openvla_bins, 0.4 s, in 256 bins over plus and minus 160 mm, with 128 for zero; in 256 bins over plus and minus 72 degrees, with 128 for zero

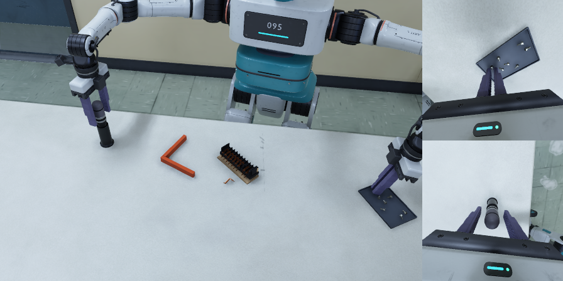R -364 -84 1269, 0 71 70, 40 -65 65, 66. L 511 148 1193, -25 67 70, -8 70 -71, 8. Base. Camera 961, 0 -71 -70

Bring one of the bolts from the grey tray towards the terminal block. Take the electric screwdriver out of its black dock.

128 128 128 128 128 128 51 128 128 128 128 128 128 0 128 128 128
